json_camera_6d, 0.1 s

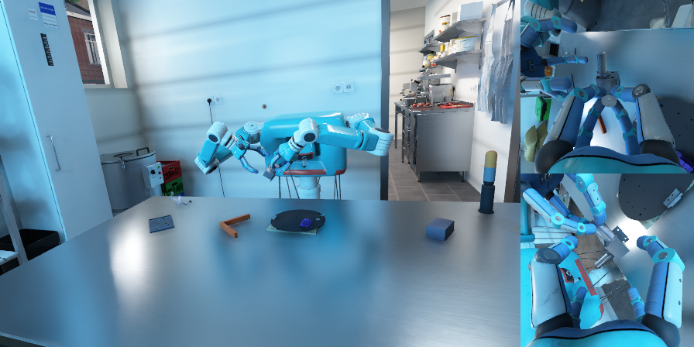R -3 -46 1274, 81 56 18, -54 56 63, 104, tips 0 -59 123, 58 0 123, 0 58 123, -58 0 123. L 64 -31 1228, -51 57 64, 75 -5 65, 13, tips 0 16 122, 11 0 122, 0 -11 122, -15 0 123. Base. Camera 483, -9 -97 -24
{"right": {"position": [-0.003, -0.046, 1.274], "rotation": [-0.253, 0.609, -0.752, -0.536, 0.559, 0.633], "gripper": 0.104, "thumb": [0.000, -0.059, 0.123], "index": [0.058, 0.000, 0.123], "middle": [0.000, 0.058, 0.123], "ring": [-0.058, 0.000, 0.123]}, "left": {"position": [0.064, -0.031, 1.228], "rotation": [-0.407, -0.818, 0.406, 0.754, -0.051, 0.654], "gripper": 0.013, "thumb": [0.000, 0.016, 0.122], "index": [0.011, 0.000, 0.122], "middle": [0.000, -0.011, 0.122], "ring": [-0.015, 0.000, 0.123]}, "base": [0.000, 0.000, 0.000]}

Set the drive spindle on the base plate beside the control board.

{"right": {"position": [-0.002, -0.045, 1.275], "rotation": [-0.252, 0.607, -0.753, -0.534, 0.562, 0.632], "gripper": 0.104, "thumb": [0.000, -0.058, 0.124], "index": [0.059, 0.000, 0.123], "middle": [0.000, 0.059, 0.123], "ring": [-0.059, 0.000, 0.123]}, "left": {"position": [0.064, -0.032, 1.228], "rotation": [-0.405, -0.821, 0.403, 0.754, -0.050, 0.655], "gripper": 0.000, "thumb": [-0.001, -0.016, 0.096], "index": [-0.025, 0.008, 0.089], "middle": [-0.006, 0.020, 0.097], "ring": [0.027, 0.007, 0.082]}, "base": [0.000, 0.000, 0.000]}
